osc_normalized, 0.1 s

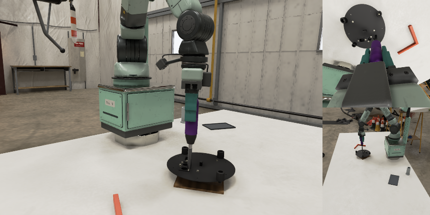R 403 -113 956, 0 -1 -100, 60 -80 1, 34. Camera 806 -572 1091, -74 65 -19, 66 75 2

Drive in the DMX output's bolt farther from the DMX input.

[0.002, -0.003, 0.001, 0.000, 0.000, 0.000, 0.99]
